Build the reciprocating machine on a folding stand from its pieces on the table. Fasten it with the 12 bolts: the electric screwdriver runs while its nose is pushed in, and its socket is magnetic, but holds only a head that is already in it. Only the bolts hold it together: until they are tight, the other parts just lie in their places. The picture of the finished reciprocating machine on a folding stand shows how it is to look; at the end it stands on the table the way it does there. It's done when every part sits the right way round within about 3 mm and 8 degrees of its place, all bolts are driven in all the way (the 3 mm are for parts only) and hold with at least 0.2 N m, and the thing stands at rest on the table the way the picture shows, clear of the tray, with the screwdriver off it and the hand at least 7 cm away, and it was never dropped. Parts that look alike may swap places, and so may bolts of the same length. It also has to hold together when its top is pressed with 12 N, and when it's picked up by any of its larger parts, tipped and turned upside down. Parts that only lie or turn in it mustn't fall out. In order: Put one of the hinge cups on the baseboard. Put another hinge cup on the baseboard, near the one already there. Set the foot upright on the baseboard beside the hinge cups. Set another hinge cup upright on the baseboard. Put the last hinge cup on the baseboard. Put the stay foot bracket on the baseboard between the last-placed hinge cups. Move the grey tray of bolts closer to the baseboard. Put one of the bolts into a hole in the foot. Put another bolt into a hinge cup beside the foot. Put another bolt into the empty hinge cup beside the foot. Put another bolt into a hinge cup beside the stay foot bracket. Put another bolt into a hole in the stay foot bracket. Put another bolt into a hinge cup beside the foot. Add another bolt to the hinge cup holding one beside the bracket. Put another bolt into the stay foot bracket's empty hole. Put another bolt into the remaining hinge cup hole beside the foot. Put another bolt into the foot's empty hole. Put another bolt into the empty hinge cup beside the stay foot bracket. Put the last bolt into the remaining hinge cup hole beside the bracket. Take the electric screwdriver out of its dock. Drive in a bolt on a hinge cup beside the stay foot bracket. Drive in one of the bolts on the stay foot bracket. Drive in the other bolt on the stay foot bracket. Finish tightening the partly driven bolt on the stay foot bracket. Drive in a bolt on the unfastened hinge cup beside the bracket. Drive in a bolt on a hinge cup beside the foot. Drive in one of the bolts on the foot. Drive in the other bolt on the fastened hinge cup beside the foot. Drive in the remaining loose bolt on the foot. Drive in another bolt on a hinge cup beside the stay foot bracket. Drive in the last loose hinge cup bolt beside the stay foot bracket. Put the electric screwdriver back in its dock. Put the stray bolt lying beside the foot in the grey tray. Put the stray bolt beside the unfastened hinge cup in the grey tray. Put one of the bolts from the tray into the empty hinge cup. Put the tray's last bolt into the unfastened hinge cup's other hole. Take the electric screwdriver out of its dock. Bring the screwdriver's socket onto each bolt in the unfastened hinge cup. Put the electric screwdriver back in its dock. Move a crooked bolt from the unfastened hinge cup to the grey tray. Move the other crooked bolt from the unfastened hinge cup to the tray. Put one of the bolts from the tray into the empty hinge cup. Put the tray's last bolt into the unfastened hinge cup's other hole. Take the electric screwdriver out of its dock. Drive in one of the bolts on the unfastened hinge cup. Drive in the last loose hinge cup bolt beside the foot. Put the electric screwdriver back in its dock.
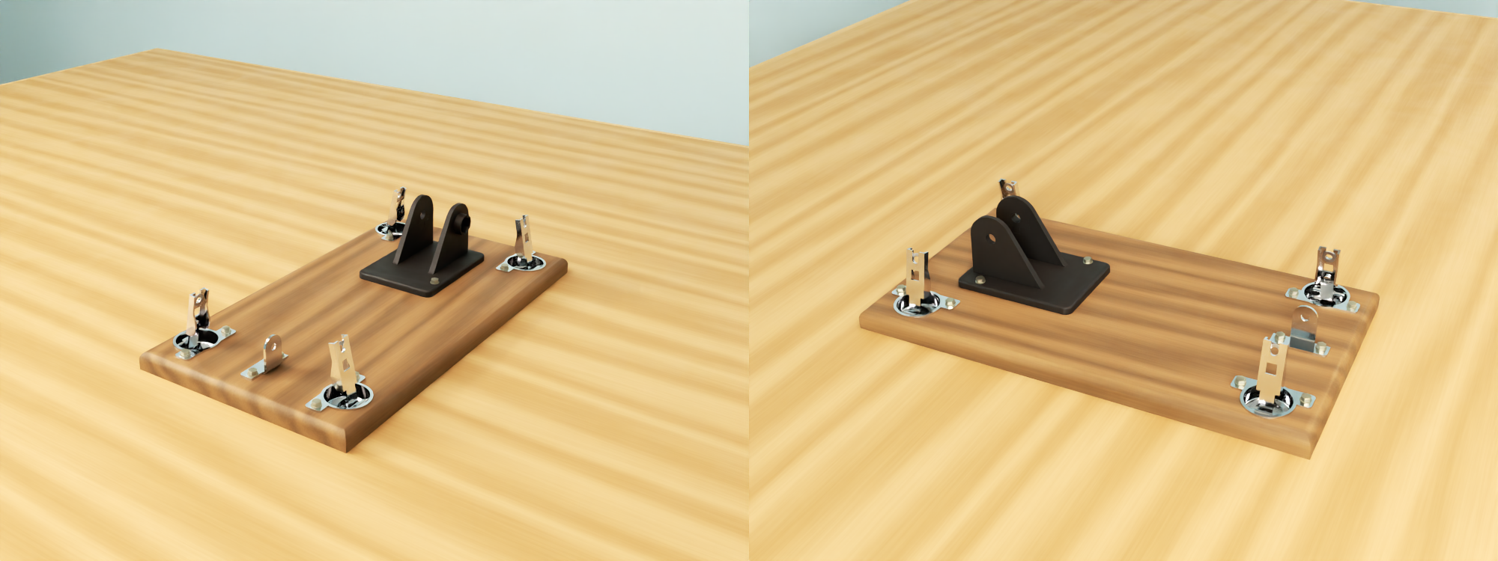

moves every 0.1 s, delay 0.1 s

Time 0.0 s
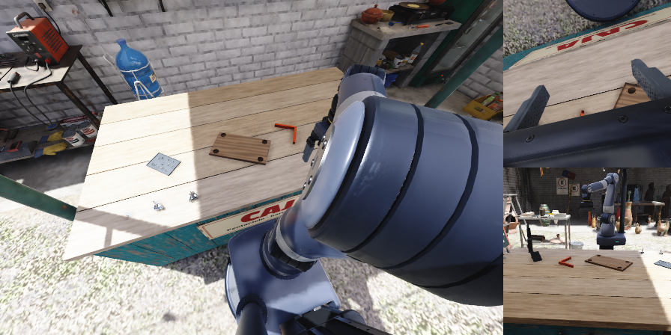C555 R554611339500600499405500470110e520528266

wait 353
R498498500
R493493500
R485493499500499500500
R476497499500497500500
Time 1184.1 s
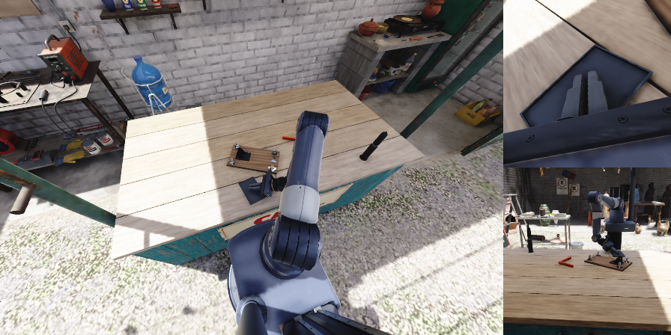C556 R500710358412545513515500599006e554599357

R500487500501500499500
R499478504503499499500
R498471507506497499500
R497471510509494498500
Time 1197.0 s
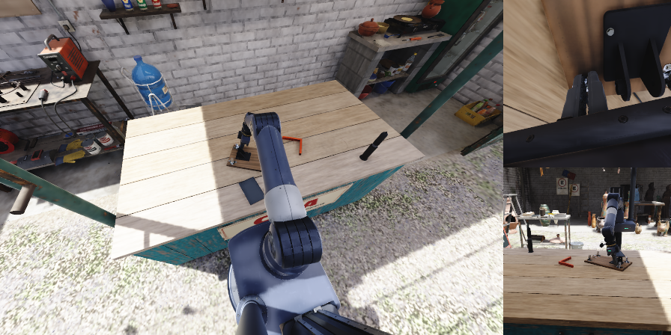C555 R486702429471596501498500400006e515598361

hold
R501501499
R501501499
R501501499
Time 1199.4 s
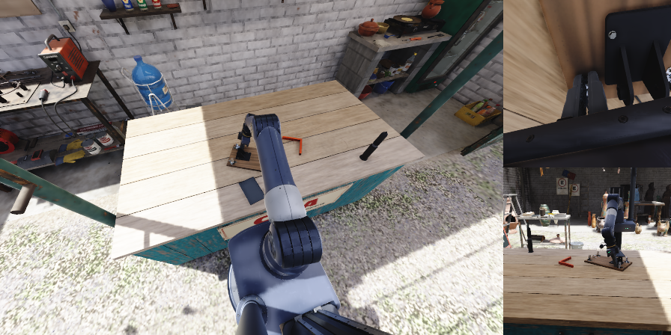C555 R486704430471596500498500400006e515600361

R499501499
R500501498
hold
hold
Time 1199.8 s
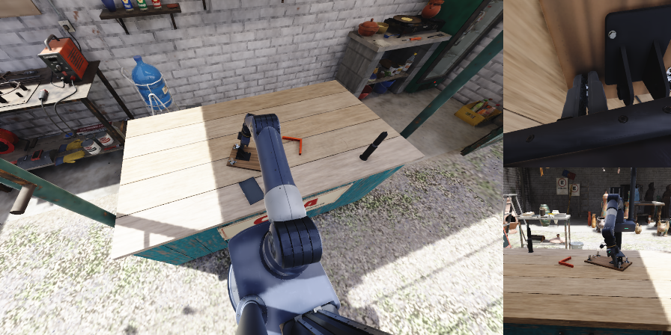C556 R486708428471596501498500400006e515603359

hold
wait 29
R501501499500500500514
R501501499500500500507
hold
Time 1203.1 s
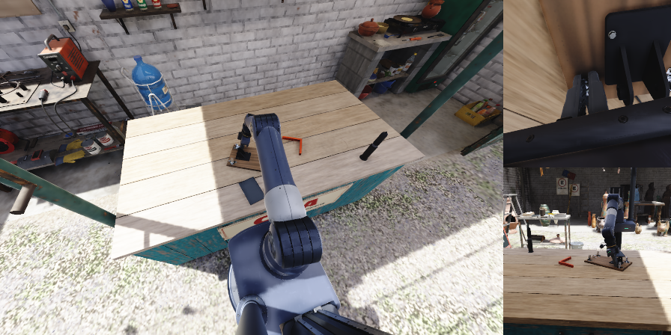C556 R486708428471596501498500400011e515603359

R500499499
R500497500
R500495499
R500492499
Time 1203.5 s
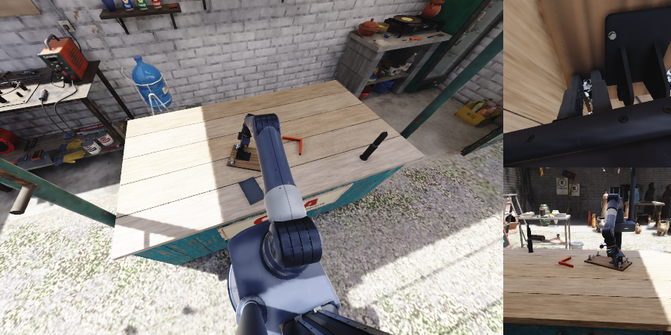C555 R486704430471596501498500400013e515599361

R501490499
R501488499
R501485499
R500483500
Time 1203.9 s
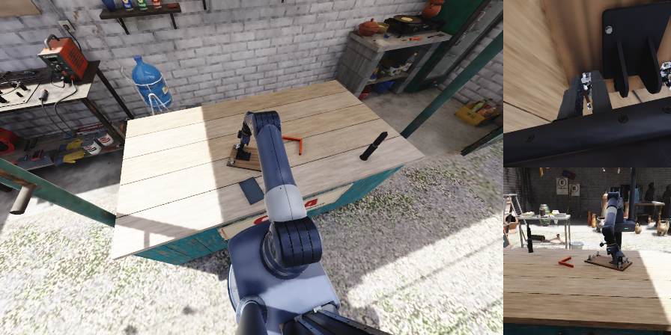C555 R486700429471596501498500400013e515596360

R507481498
R516478496
R528476494500503500500
R537477492499507500500
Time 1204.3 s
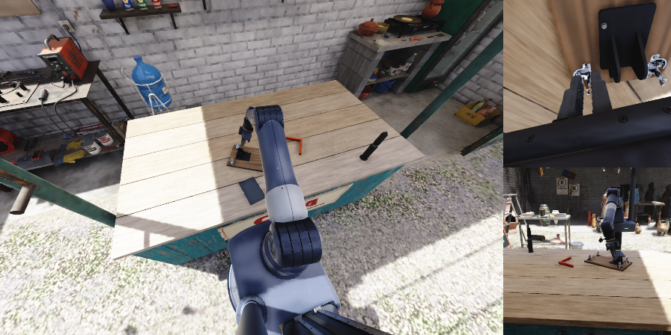C555 R490692429471596501498501400013e517588359

R544477492499511499500
R546479491499514499540
R546480491499516500540
R547480491498517500540
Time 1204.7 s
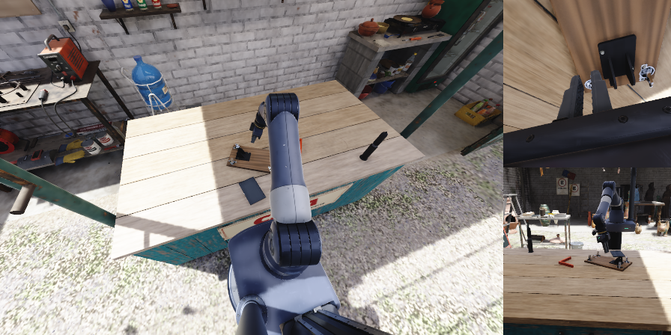C556 R507687424472596505482500402015e527579353

R545481491498517499532
R545482491499518499500
R544483490499517499500
R544483490498517499500
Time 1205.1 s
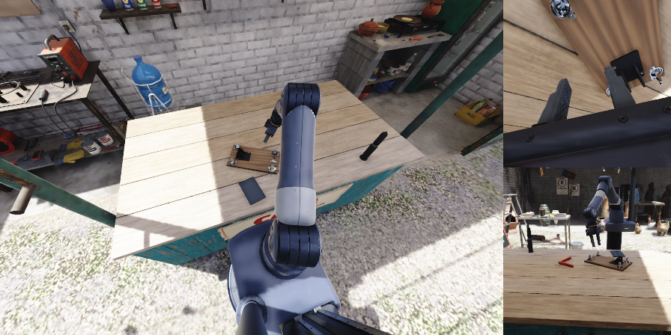C556 R527678420475596510457498410051e537570348

R543484491498518499500
R542485491499518499500
R542485492499517499500
R542485492499517499500
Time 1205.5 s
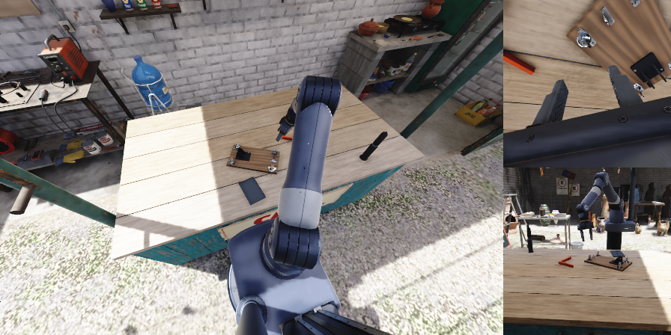C556 R546672417479597514434497425056e545563343

R540486492499518499500
R539486492499518499500
R539487491499517500500
R540486491499517500500
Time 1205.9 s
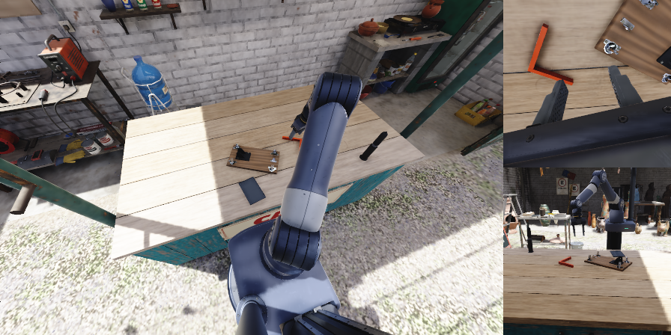C556 R564666414484597517416496445056e552559338

R539486491498517499500
R539487492498518499500
R539487492499518499500
R539488492499518499500
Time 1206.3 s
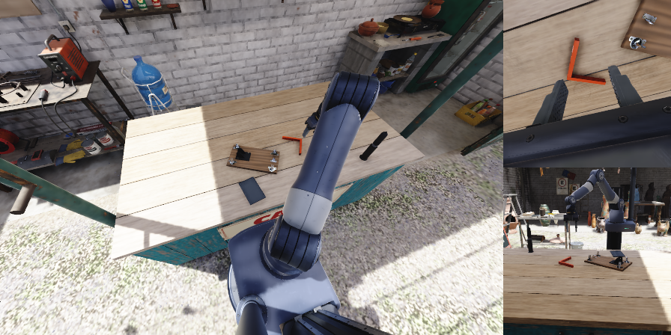C556 R581660411490598519405496469056e558557334

R539487492499518499500
R538488492499518499500
R538487492499517499500
R537488493499517499500
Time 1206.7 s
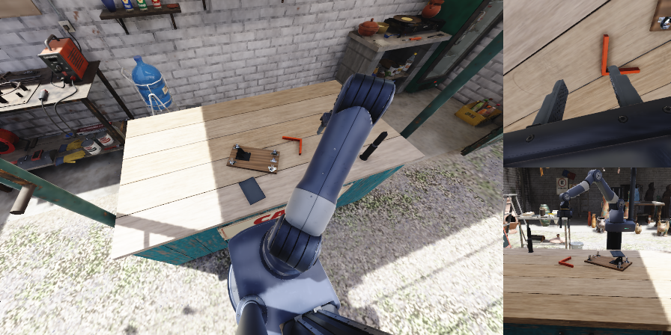C556 R598655407496598519400497497056e564557331

R538488493499517499500
R538488493499518499500
R537489492499518499500
R537489492499518500500
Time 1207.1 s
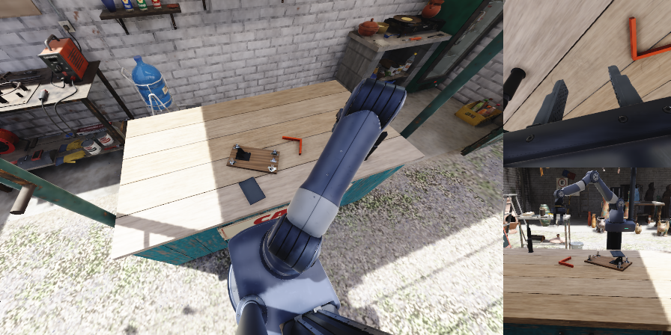C556 R615650405502598517403498523056e570559329

R535489493499516500500
R532489494499515499500
R526491494499513499500
R522492494499511499500
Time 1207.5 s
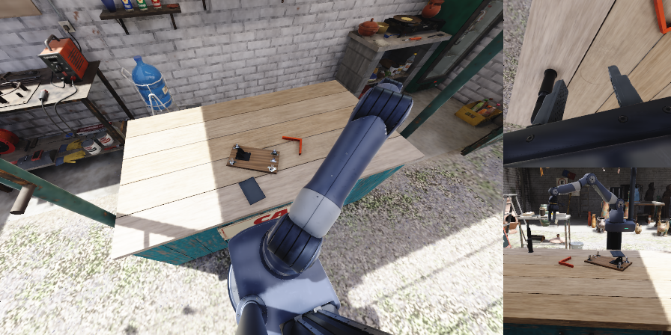C556 R630645402506599515412499547056e576564329

R516494495499508499500
R511495497500506500500
R506497498500503500500
hold
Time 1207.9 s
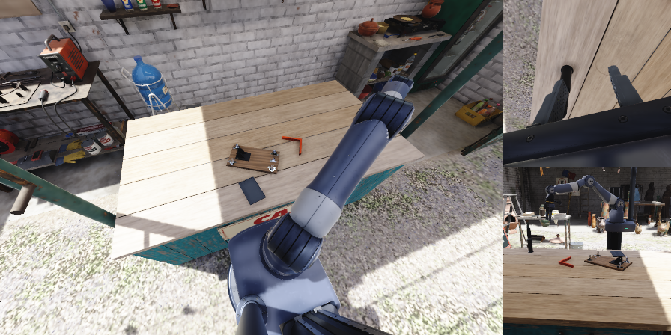C556 R638642400509599512419500559056e580567329

hold
hold
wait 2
B500493500
B500480500
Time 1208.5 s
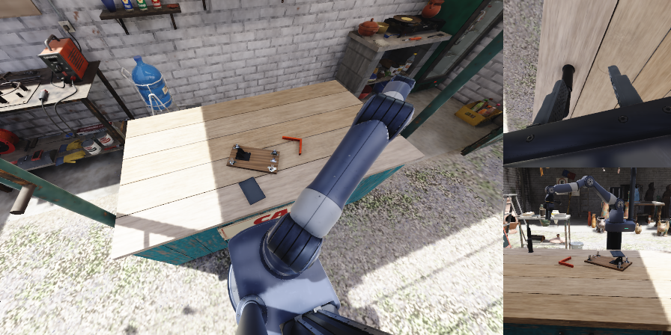C556 R639642400509599512419500559056e580568329

B500465500
B500453500
R502501500 B500446500
B500444500
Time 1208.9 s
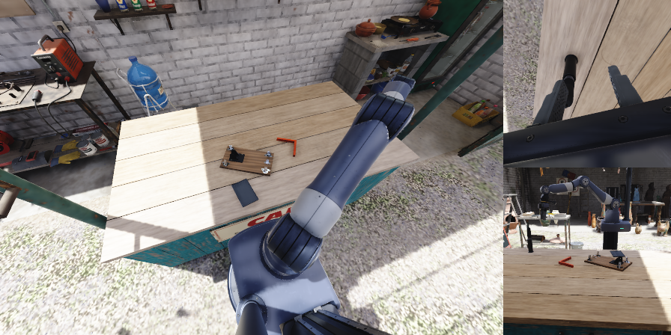C556 R641640399509599512420500560056e582566328

B500444500
B500451500
B500462500
B500475500
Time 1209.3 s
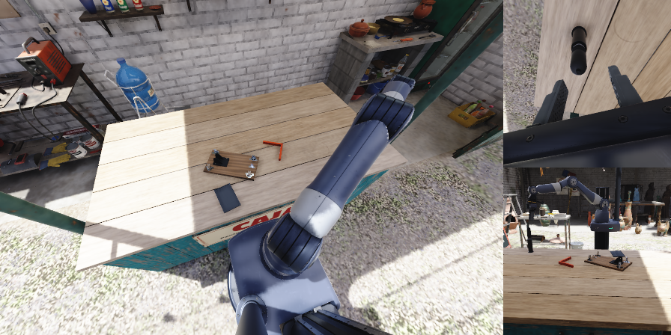C556 R638643398509599512419500559056e579568327

B500489500
hold
hold
hold
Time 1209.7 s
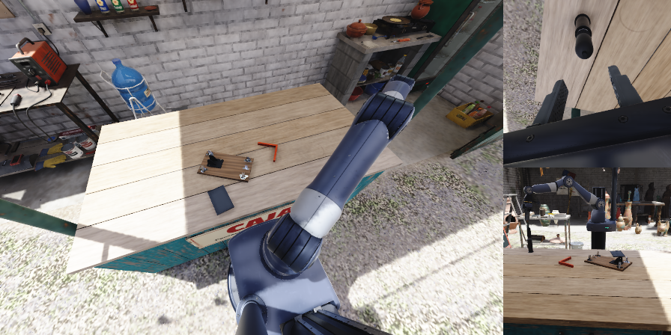C555 R634640403509599512420500560056e575565333

hold
hold
hold
hold
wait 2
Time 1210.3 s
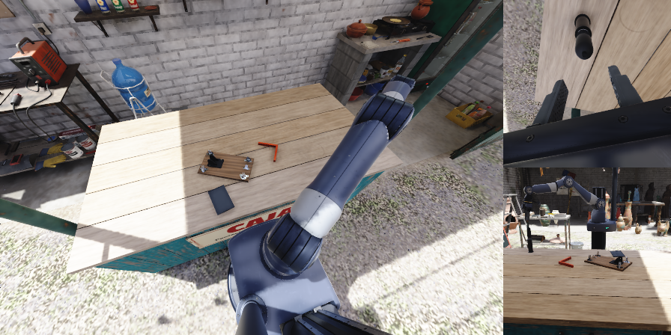C556 R632641400509599512418500557056e575567328

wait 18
R499500499
R499504500
R499510500
R499516500
R500517500
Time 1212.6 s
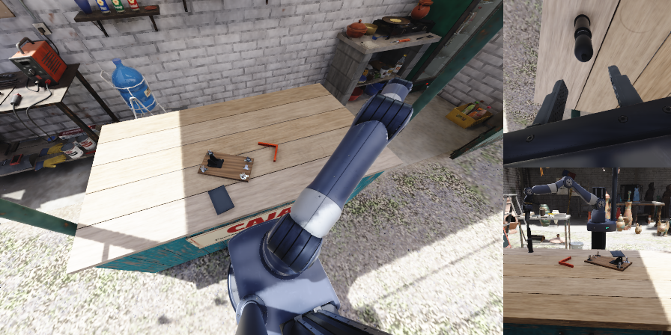C556 R632645401509599512418500557056e575568329

R500516500
R499512499
R499505499
R499501499
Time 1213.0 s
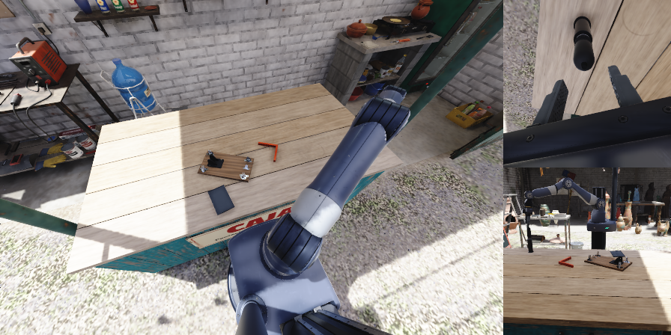C556 R632651401509599512418500557056e576570330

hold
hold
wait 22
R499501499500500500494
R500515499
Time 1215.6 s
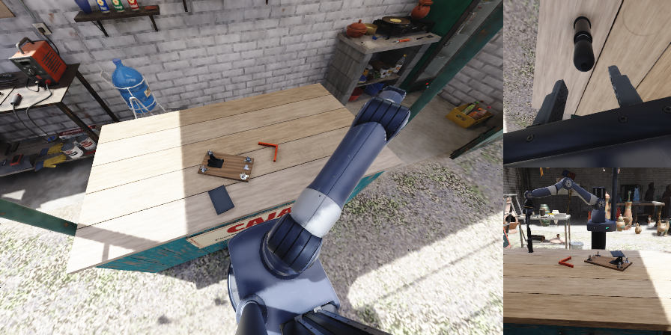C556 R632651401509599512418500557054e576570330

R500529499
R500533498
R500530498
R500525499
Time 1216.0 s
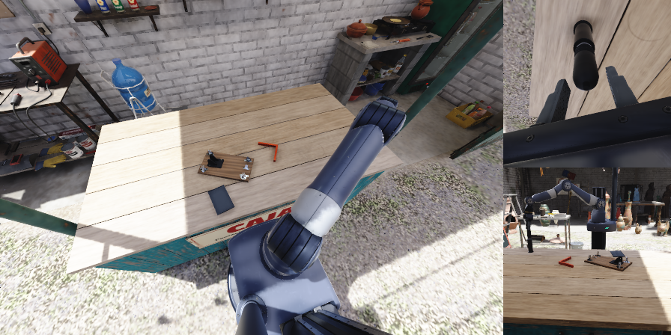C556 R632663400509599512418500557050e577574331

R499522499
R499519499
R499514499
R499511499
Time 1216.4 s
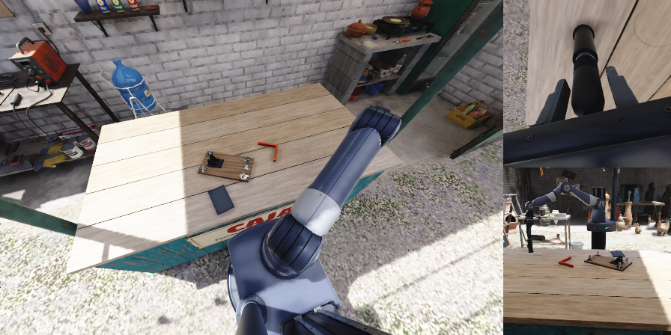C556 R632673401509599512418500557050e579579333

R499507499
hold
hold
R499499499500500500460
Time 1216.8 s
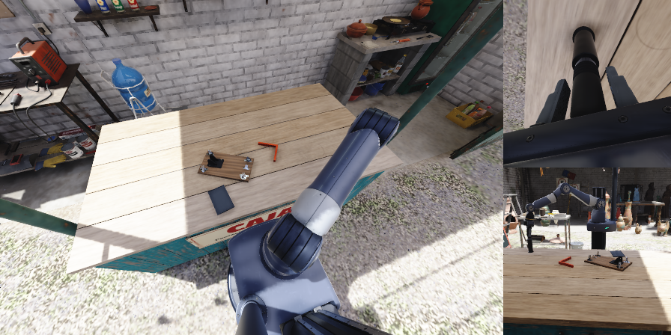C556 R632676400509599512418500557050e579581334

R499499499500500500460
R500499499500500500460
R500499499500500500463
R500499499
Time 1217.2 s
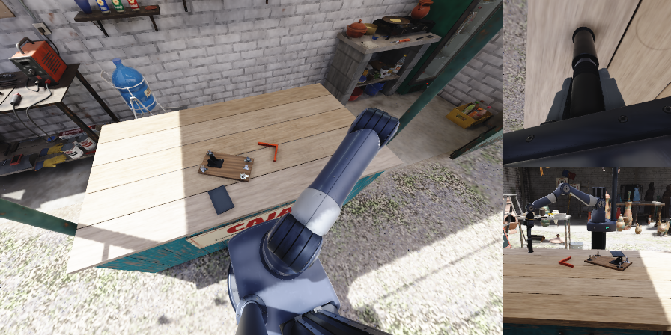C556 R632676400508599512418500557033e579581334

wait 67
R500497499
R500494499
R500489499
R499484499
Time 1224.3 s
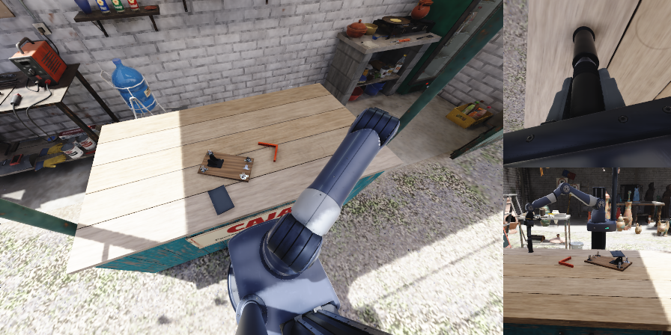C556 R632675400508599512418500557033e579580333

R499477500
R499472500
R499468500
R500463499
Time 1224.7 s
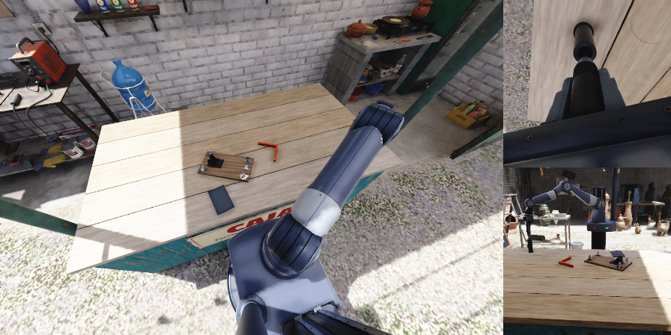C556 R632663401509599512418500557033e577575331

R500459499
R497458499
R483467501
R466476502501499500500
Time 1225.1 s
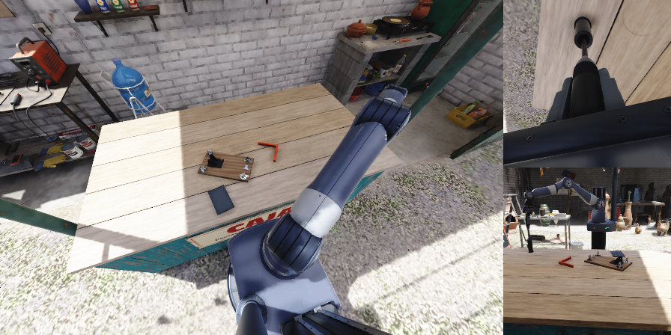C556 R631648401509599512418500557033e575569329

R453485504500497500500
R448491504500494500500
R447496504500493500500
R447497503500492500500
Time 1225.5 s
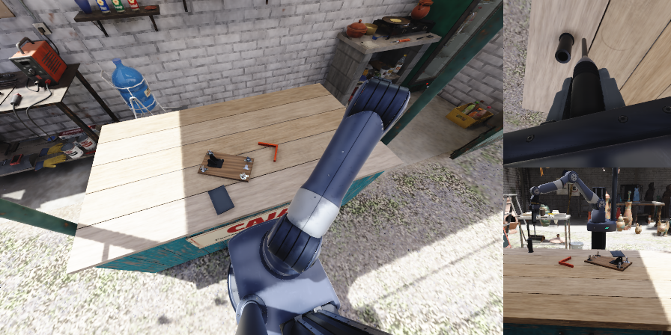C556 R611643402508599513415500552033e565558327

R447498503500491501500
R449498503500491501500
R447500503500491500500
R447501503500490500500
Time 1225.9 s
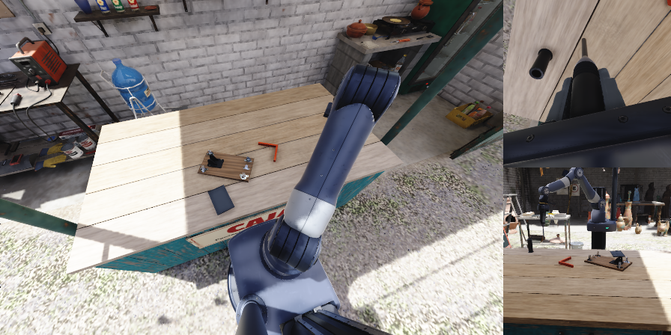C556 R588643403506599514409500541033e554550325

R448501503500490500500
R448501504500490500500
R448502504500490501500
R448502504500490501500
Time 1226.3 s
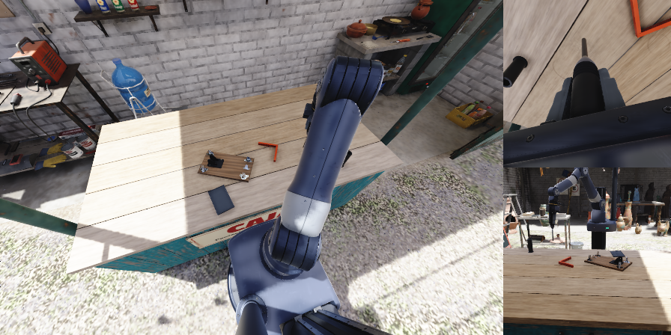C556 R566644405505599515404501526033e544546324

R449502503500490500500
R449502502500490500500
R448502503500490501500
R448502503500490501500
